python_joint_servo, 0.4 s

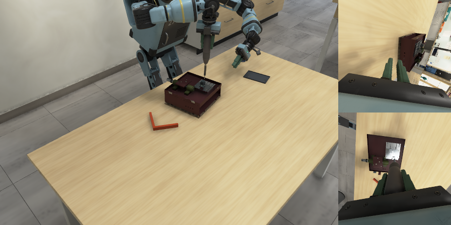R joints 127 42 -91 94 103 -99 114, 509 -230 1119, 1 0 -100, 87 49 0, 36. L joints 85 44 -87 93 -60 42 15, 494 86 878, 1 -80 -60, -12 -59 80, 13. Torso joints 457. Base. Camera 1332 -1324 1768, -55 55 -62, 71 70 0
right.servo_j([2.209, 0.733, -1.580, 1.639, 1.792, -1.734, 1.988])
right.gripper.move(0.036)
left.servo_j([1.477, 0.772, -1.516, 1.615, -1.045, 0.732, 0.267])
left.gripper.move(0.013)
torso.move(0.457)
base.move(0.000, 0.000, 0.000)

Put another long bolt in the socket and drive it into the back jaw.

right.servo_j([2.185, 0.756, -1.586, 1.634, 1.769, -1.723, 1.954])
right.gripper.move(0.000)
left.servo_j([1.704, 0.736, -1.779, 1.600, -1.196, 0.744, 1.107])
torso.move(0.458)
